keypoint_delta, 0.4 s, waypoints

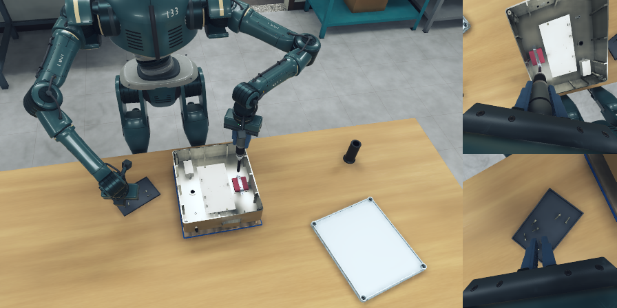R -309 1173 718, 0 93 36, 100 0 -1, 9. L 74 988 824, 0 100 -1, -95 0 31, 30. Base. Camera 1978, 3 79 62, 100 -4 0

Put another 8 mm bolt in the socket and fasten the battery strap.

R500502500495500500504500500 L499514501529499491472499510 B500500500
